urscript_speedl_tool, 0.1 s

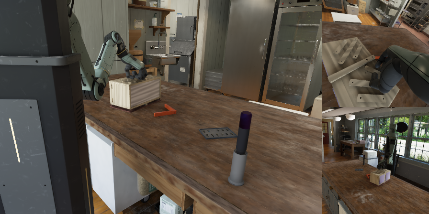R -139 258 1240, -6 96 26, 99 8 -7, 9, tips 22 36 129, 23 77 130, 8 52 90, -13 48 80. Base. Camera 425, 1 32 95, 100 -2 0

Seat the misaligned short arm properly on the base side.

speedl(in_tool([-0.005, 0.003, 0.021, 0.00, 0.00, 0.00]), a=5)
rq_move(233)
set_thumb([0.000, 0.000, 0.000])
set_index([0.000, 0.000, 0.000])
set_middle([0.000, 0.000, 0.000])
set_ring([0.000, 0.000, 0.000])
set_base([0.000, 0.000, 0.00])
